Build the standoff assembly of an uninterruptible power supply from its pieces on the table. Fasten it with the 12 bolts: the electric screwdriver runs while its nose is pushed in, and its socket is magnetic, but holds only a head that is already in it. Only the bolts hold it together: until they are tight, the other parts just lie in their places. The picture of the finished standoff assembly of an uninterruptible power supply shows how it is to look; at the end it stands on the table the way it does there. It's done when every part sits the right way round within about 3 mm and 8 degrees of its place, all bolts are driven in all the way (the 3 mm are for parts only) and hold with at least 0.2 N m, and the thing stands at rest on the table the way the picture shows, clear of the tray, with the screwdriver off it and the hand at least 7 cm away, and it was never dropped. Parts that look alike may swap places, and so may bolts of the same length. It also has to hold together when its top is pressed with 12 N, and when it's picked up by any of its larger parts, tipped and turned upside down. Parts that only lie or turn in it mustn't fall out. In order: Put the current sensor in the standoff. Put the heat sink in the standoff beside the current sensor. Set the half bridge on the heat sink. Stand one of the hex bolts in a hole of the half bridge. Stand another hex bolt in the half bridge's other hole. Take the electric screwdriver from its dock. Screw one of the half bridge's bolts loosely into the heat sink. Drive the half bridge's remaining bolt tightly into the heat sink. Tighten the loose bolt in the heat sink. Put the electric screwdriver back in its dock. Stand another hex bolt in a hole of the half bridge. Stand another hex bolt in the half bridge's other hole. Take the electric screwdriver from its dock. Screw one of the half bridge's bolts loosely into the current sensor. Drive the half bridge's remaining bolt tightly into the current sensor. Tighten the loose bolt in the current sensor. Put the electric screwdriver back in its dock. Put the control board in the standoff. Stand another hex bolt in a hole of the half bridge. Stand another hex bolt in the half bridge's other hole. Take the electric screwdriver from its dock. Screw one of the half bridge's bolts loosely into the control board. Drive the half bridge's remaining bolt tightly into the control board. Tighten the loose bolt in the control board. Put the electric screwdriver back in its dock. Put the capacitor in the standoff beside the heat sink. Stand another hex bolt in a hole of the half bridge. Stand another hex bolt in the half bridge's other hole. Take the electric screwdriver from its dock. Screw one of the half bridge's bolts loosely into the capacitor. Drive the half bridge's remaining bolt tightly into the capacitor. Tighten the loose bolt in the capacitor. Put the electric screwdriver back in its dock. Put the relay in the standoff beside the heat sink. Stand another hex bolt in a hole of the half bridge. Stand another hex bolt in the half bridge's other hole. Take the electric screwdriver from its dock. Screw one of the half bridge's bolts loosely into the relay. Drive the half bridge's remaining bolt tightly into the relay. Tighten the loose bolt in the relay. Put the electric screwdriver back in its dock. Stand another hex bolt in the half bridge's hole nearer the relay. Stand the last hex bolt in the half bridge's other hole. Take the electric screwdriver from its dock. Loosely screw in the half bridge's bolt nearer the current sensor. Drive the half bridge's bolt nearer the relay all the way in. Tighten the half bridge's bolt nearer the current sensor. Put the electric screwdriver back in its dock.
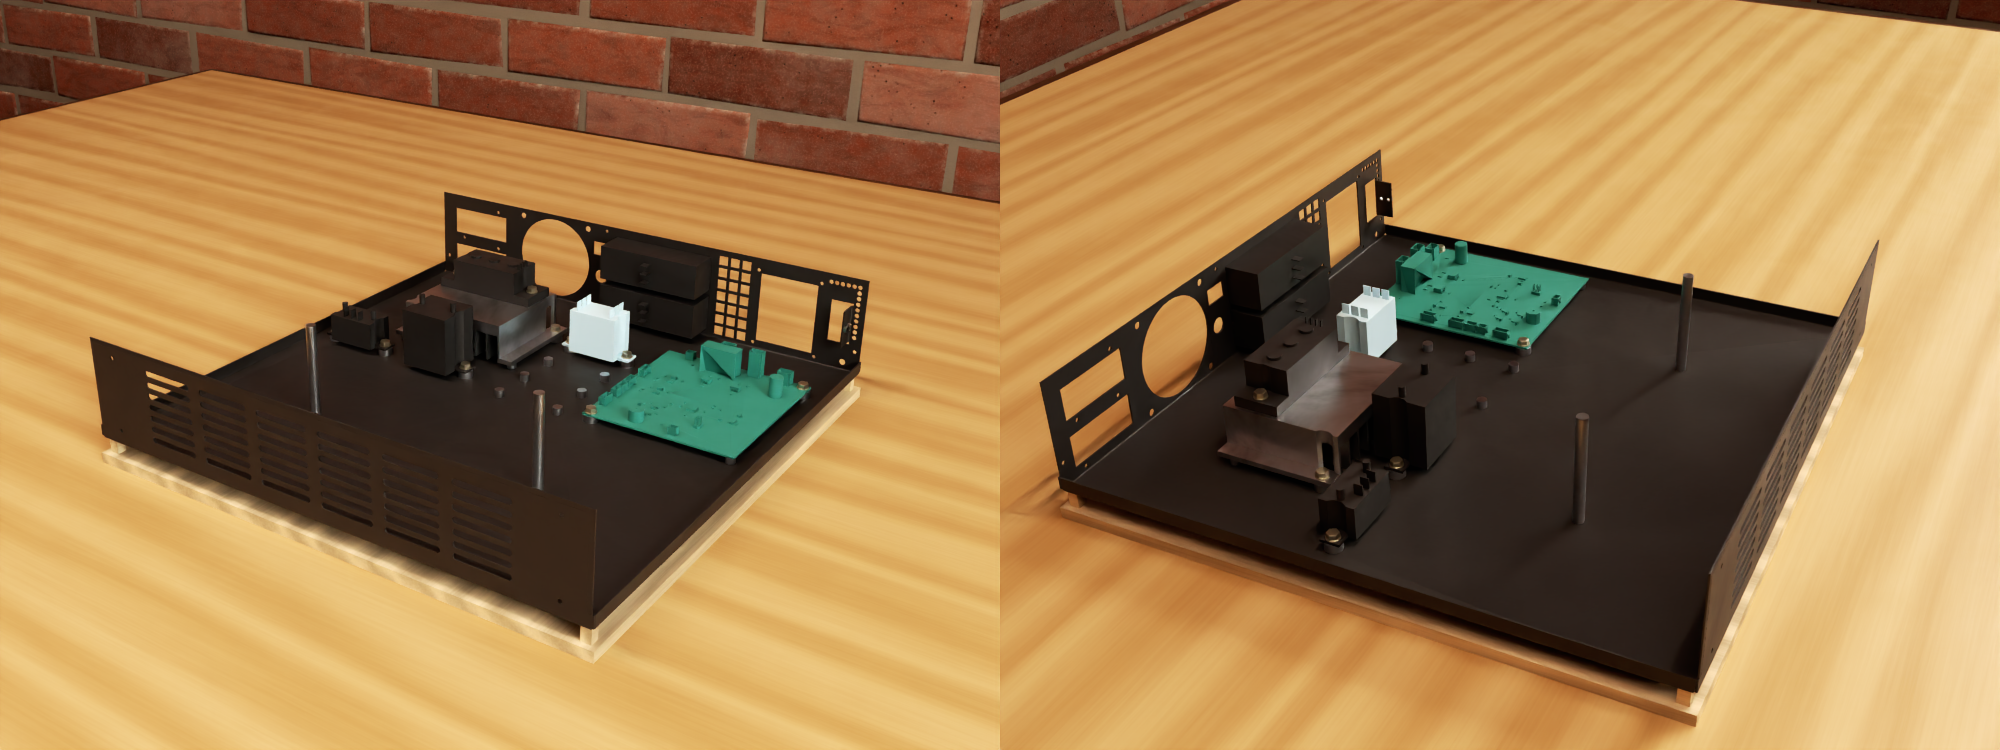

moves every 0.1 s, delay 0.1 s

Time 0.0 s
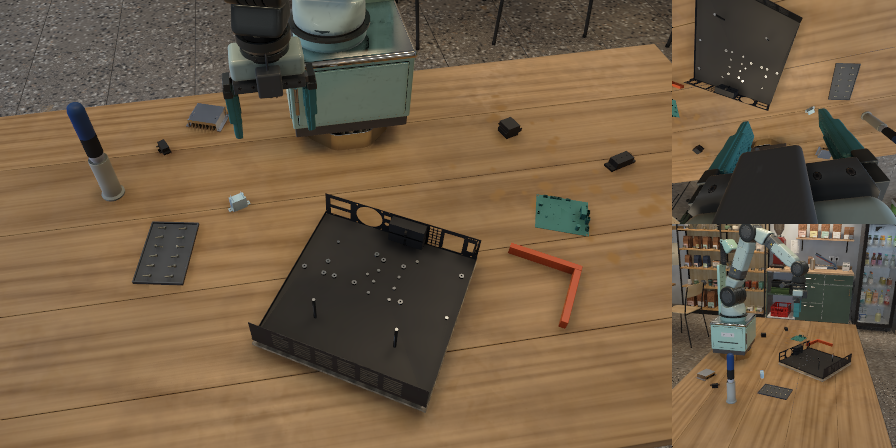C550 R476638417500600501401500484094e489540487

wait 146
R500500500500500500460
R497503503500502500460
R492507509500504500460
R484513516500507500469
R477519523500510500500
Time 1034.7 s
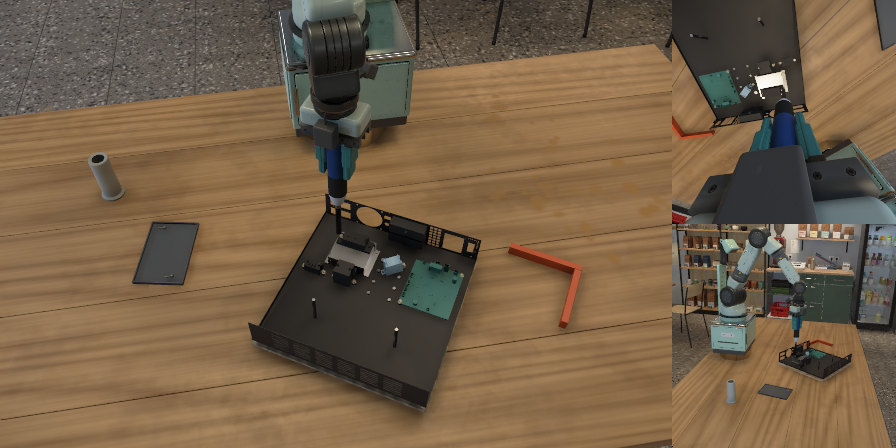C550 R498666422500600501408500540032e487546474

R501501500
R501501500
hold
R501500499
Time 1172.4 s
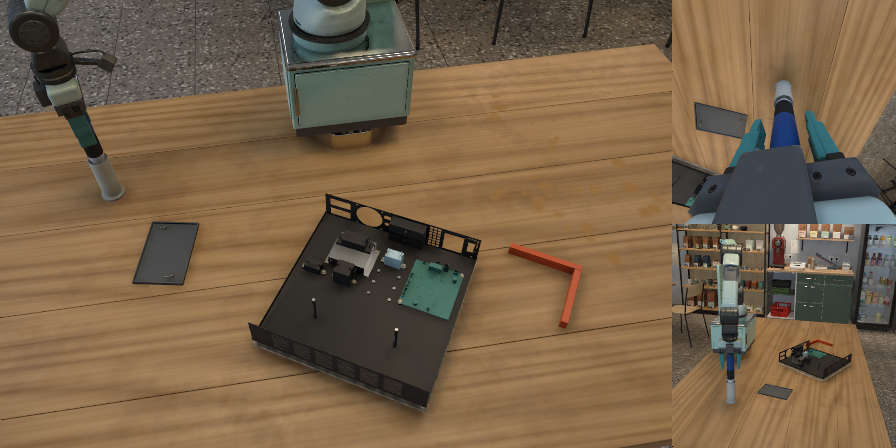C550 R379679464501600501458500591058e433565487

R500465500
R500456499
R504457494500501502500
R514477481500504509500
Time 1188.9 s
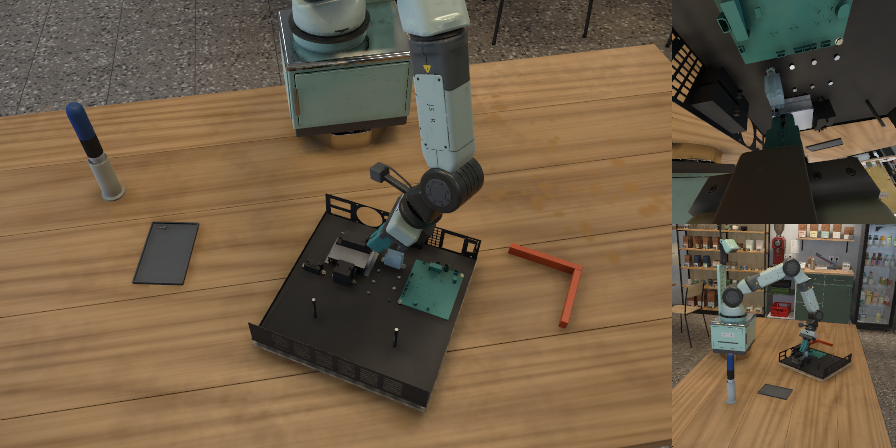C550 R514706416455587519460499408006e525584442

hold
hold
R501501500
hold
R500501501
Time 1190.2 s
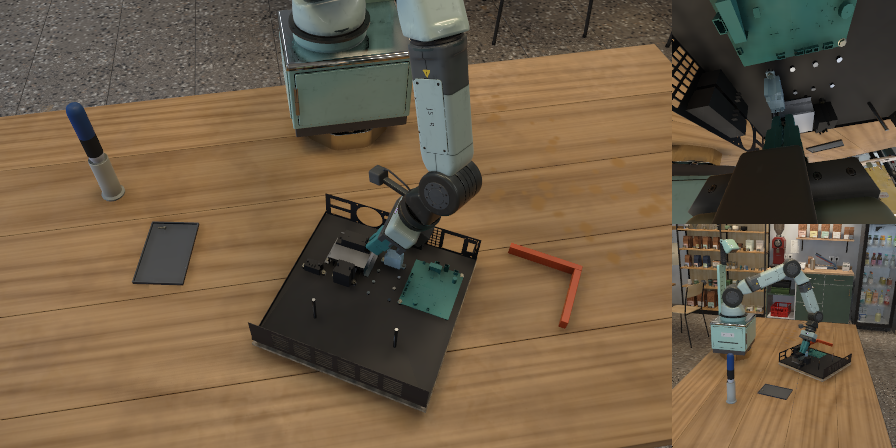C550 R514708416455587519460500408006e525585441

hold
R500501500
R500502500
R500502500
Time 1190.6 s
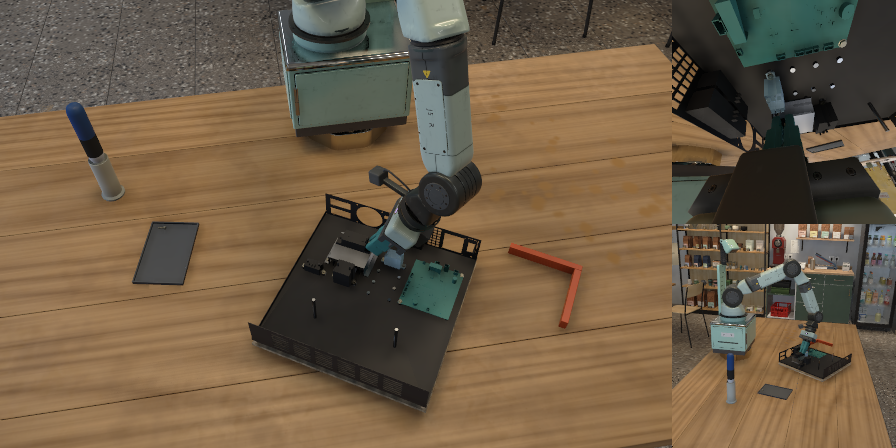C550 R514708416455587519460499408006e525586441

R500502500
R500502500
R500502500
R500502500
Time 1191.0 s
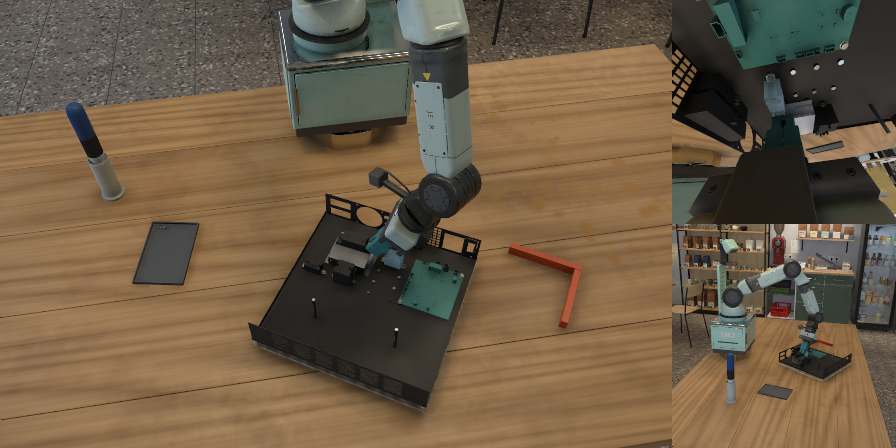C550 R514709416455587519460499408006e525586441

R500503500
hold
R500500500
hold
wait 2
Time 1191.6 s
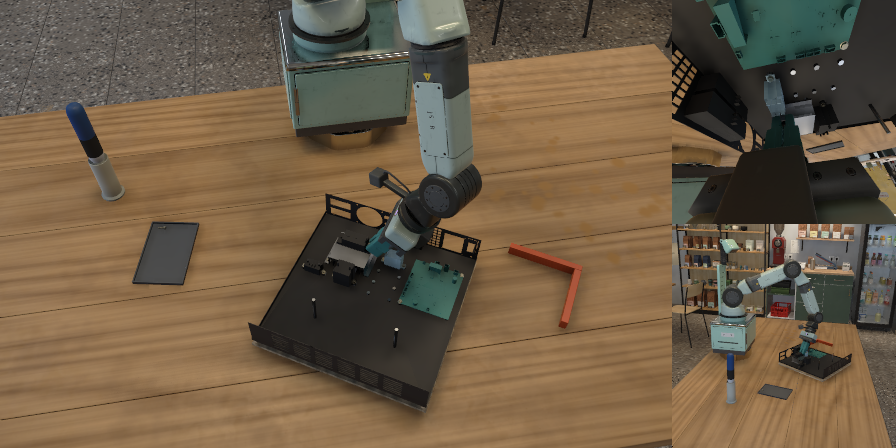C550 R514709416454587519460499408006e525586441

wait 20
R500499500
R500499500500500500509
hold
hold
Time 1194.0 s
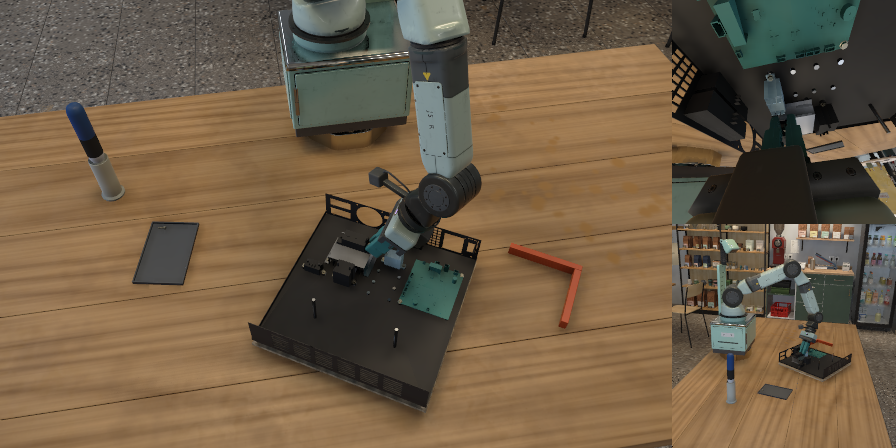C550 R514709416455587519460499408015e525586441

hold
R500498500
R501494500
R499488500499502501500
R492481501495507503500
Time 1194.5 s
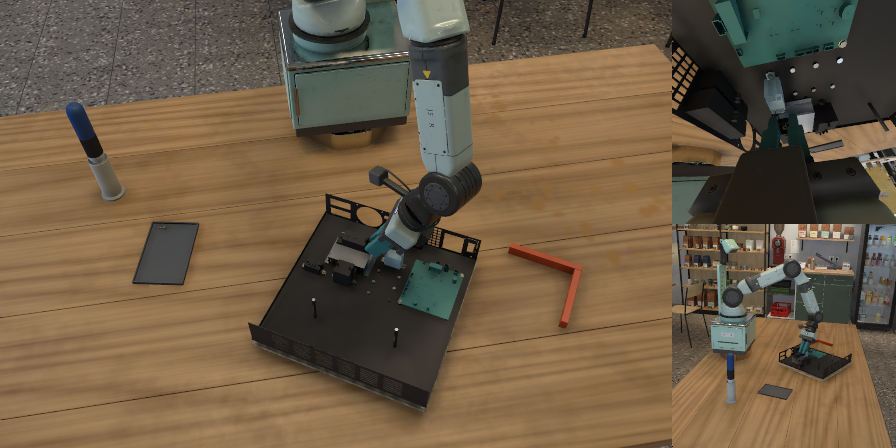C550 R514708416455587519460499408015e525585441

R480482504491515506496
R466492507487523509500
R457499509483528511500
R453501510480529512500
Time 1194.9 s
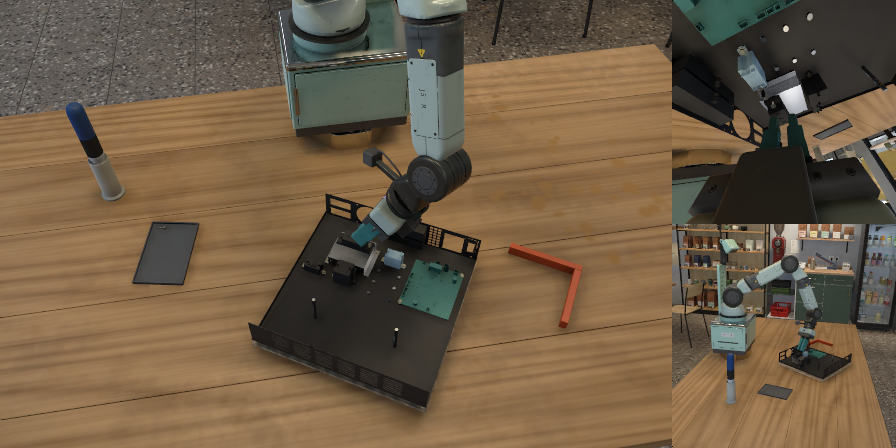C550 R506702417451585518442484420011e525580445

R454502510480529511500
R454503511480528511500
R454503510480527511500
R453502510479528511500
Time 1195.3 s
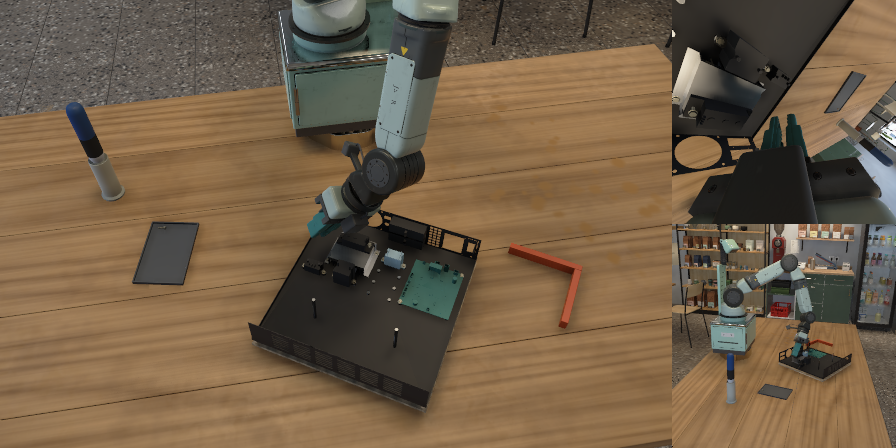C550 R485703422444582516421453461011e530581446

R453502510478528510500
R454502511477526510500
R453501511477526510500
R455502510477525510500
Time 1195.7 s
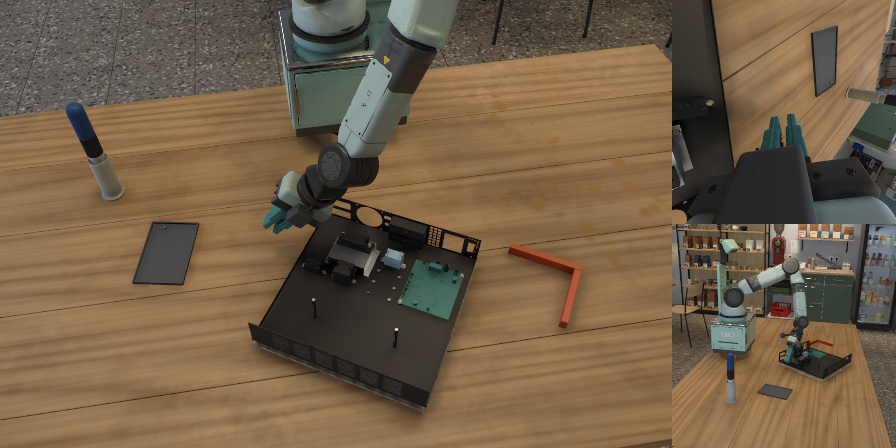C550 R464704427438577514424437514011e534588444

R454503511476525510500
R455503510475525510500
R455502510475525509500
R454502510474524509500
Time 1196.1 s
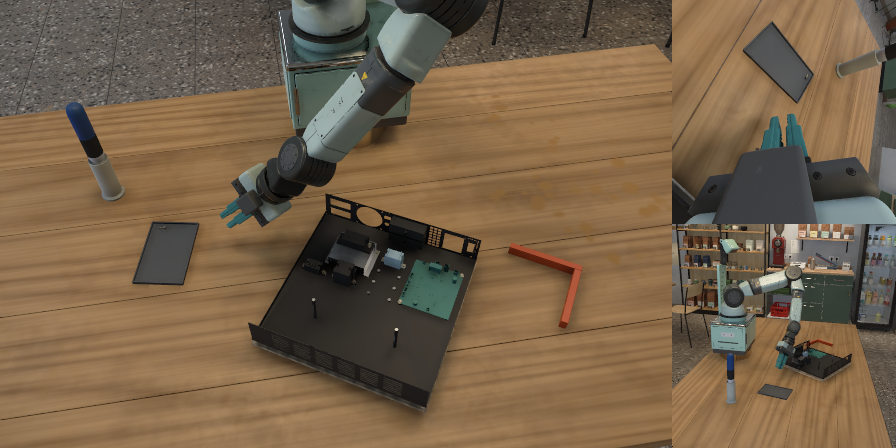C550 R444705431432572512449441563011e535600439

R455502510474523509500
R453502510473523509500
R457502509475521508500
R460503509476519507500
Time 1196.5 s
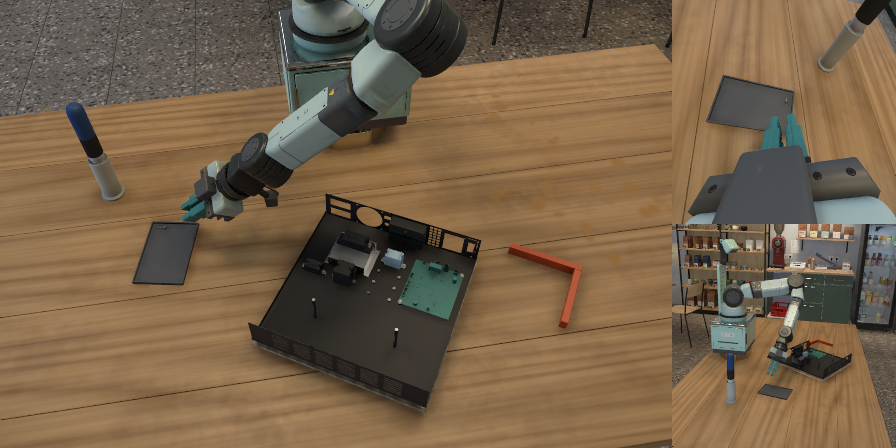C550 R424706435426567510485469594011e527611433

R468506507480515506500
R481511504488509503500
R491511502494504501500
R497506501
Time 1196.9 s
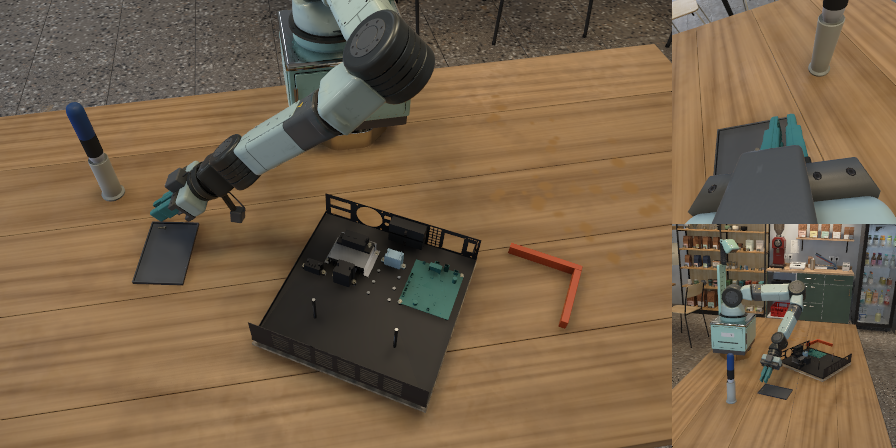C550 R411708438423563509508496600011e517618429

hold
R500500500500500500500
hold
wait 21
R500501500500502500500
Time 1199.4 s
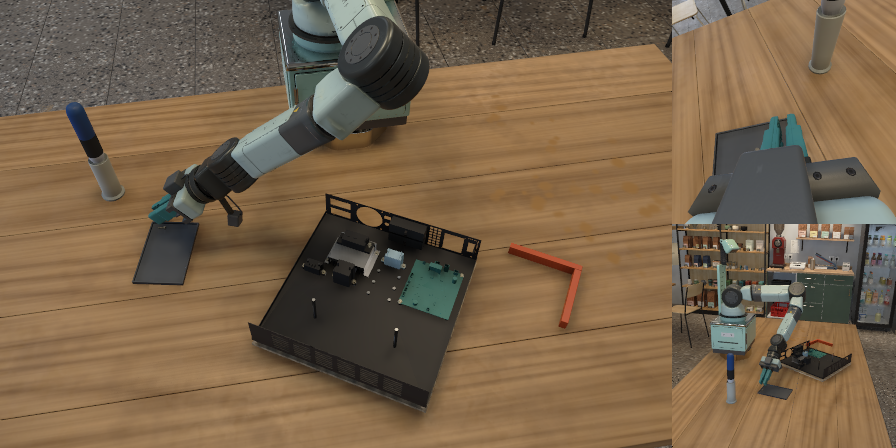C550 R409710439423563508510500599011e515619428

R500503500500504500500
R500504500500504500500
R500504500500504500500
R500504500500504500500
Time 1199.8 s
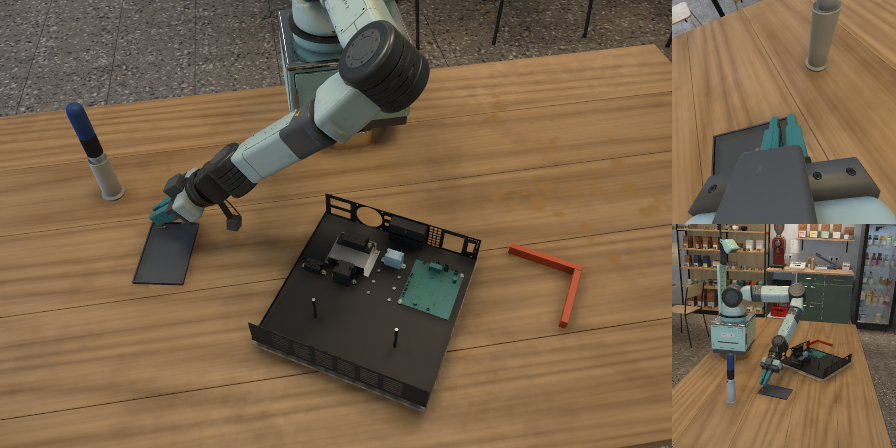C550 R409711439423563512515500599011e516621428

R500505500500504500500
R500505499500504500500
R500504500500504500500
R500504500500505500500
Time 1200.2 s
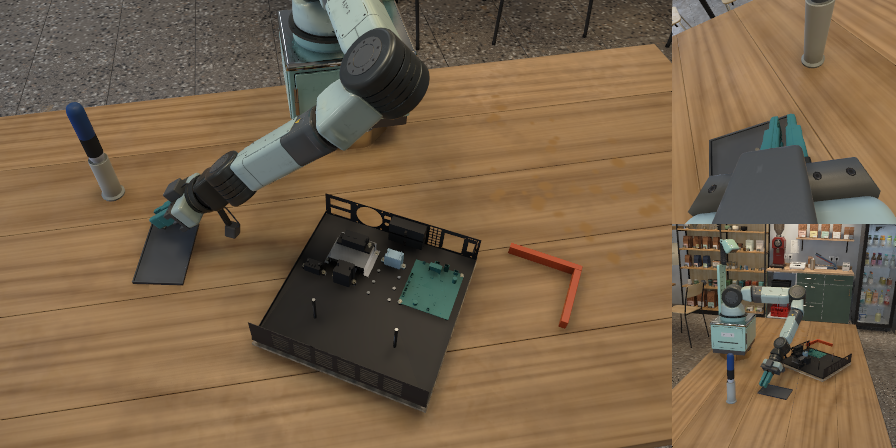C550 R409713439424563517521500598011e516624428

R500505500500505500500
R501505500
R500504500
R500504500
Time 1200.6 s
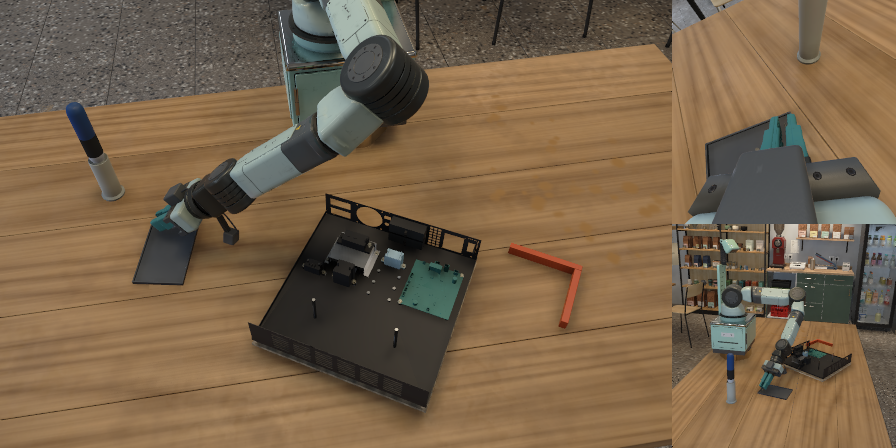C550 R409715439425563521526500596011e516626428

R500504500
hold
R500501499
hold
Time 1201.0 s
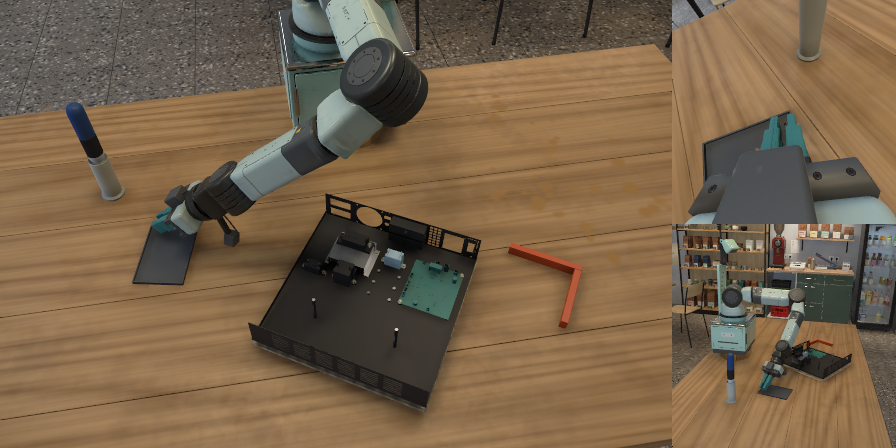C550 R409717438425563521526500596011e516628428

R500501499
R500502499
R500503499
R500504500
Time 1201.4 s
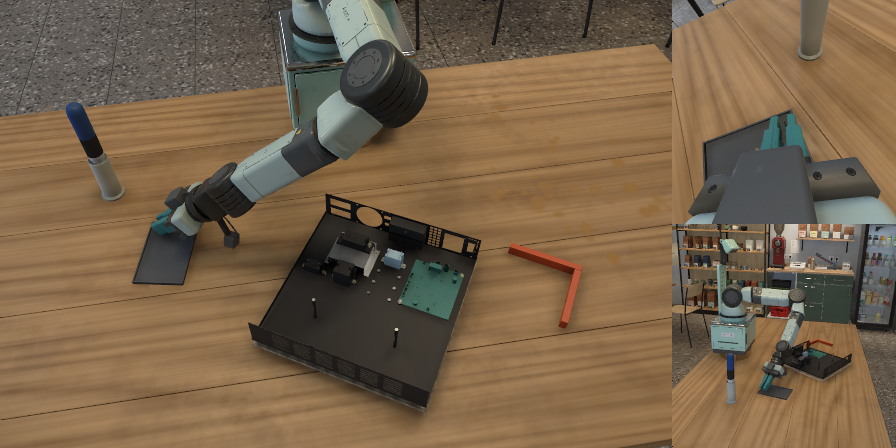C550 R409717438425563521526500597011e516628428

R500504501
R500500500
hold
hold
hold
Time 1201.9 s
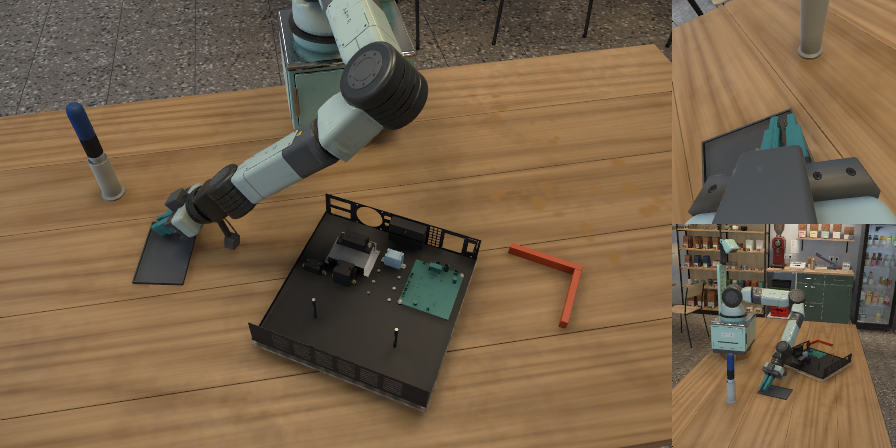C550 R409718438425563521526500597011e516629428

hold
hold
R500500500500500500497
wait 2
R500500500500500500497
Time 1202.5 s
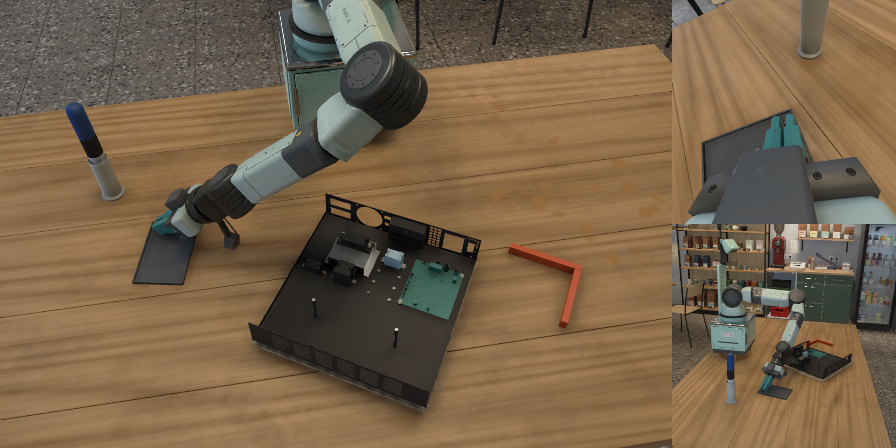C550 R409718438425563521526500596007e516629428

hold
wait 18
R500496500
R501490500
R508482499499500496500
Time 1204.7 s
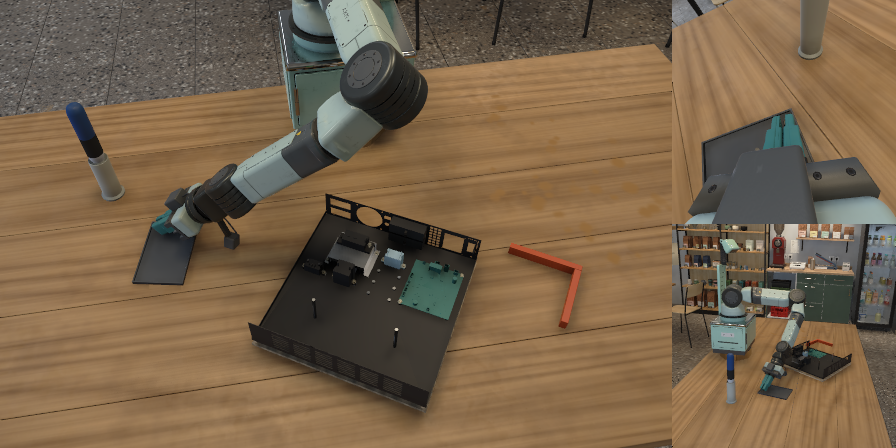C550 R409717438425563521526500596006e516628428

R518477497497500491500
R533482495494501485500
R545491494492502480500
R552495492490502477500
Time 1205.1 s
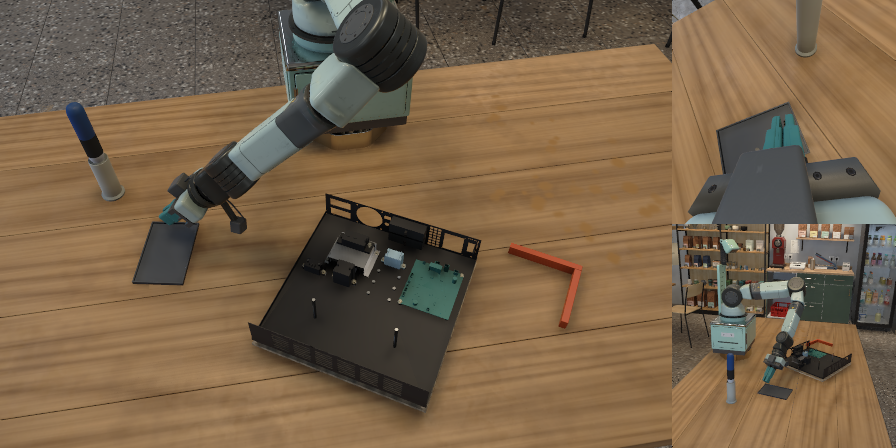C550 R417709437434573518527501596006e513608429

R552496492491502476500
R554496491491501475500
R555496491491501475500
R554495491491502475500
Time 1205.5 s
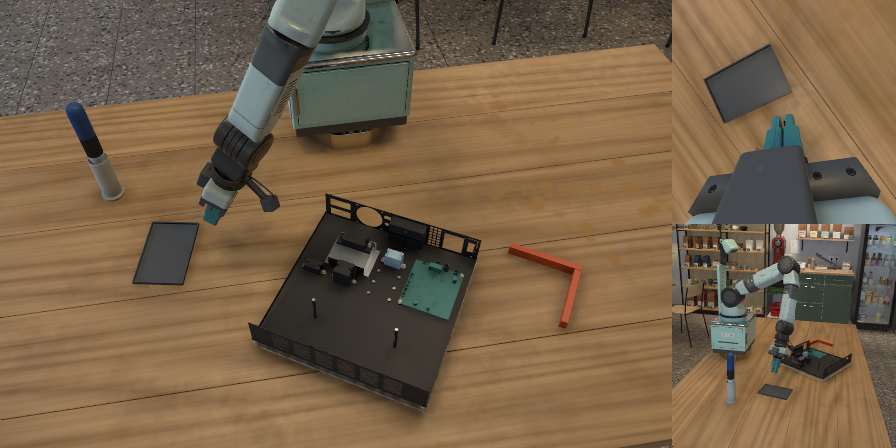C550 R441707433464593507530504595006e496579439

R555494491491503474500
R554493491491502475500
R553493491492502475500
R554493491492502474500
